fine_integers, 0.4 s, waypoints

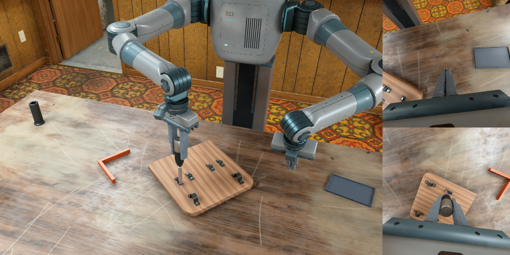R 688 -71 162, -1 0 -100, -38 -92 1, 31. L 541 281 83, -43 4 -90, 9 100 0, 3. Base. Camera 1486 259 857, -77 -28 -57, -33 94 -1
68785,-7107,16178,30772,-6142,-205,3139,54100,28106,8334,-1251,-26881,-323,270,0,0,0

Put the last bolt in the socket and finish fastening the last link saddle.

68774,-7102,15754,30748,-6134,-125,2197,54668,25901,8361,6567,-24665,2072,0,1,0,-4
